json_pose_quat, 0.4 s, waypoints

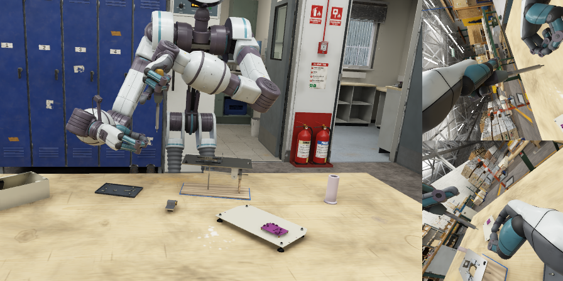R 726 -267 210, -7 98 -20, 99 4 -14, 0, tips 24 47 133, 27 69 135, 9 54 90. L 783 -199 390, 77 49 -42, -55 83 -5, 0, tips 85 -118 98, 31 -41 87, 8 -44 69. Base. Camera 1966 -312 532, -95 20 -24, 19 98 6
{"right": {"position": [0.726, -0.267, 0.210], "rotation": [0.492, -0.568, -0.527, -0.396], "gripper": 0.000, "thumb": [0.024, 0.047, 0.133], "index": [0.027, 0.069, 0.135], "middle": [0.009, 0.054, 0.090]}, "left": {"position": [0.783, -0.199, 0.390], "rotation": [0.523, -0.256, 0.801, 0.137], "gripper": 0.000, "thumb": [0.085, -0.118, 0.098], "index": [0.031, -0.041, 0.087], "middle": [0.008, -0.044, 0.069]}, "base": [0.000, 0.000, 0.000]}

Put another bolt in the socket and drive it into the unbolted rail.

{"right": {"position": [0.687, -0.310, 0.160], "rotation": [0.304, -0.721, -0.545, -0.302], "gripper": 0.001, "thumb": [0.024, 0.046, 0.133], "index": [0.027, 0.070, 0.135], "middle": [0.008, 0.054, 0.093]}, "left": {"position": [0.761, -0.154, 0.360], "rotation": [0.522, -0.261, 0.801, 0.131], "thumb": [0.083, -0.118, 0.098], "index": [0.032, -0.042, 0.081], "middle": [0.007, -0.049, 0.068]}}
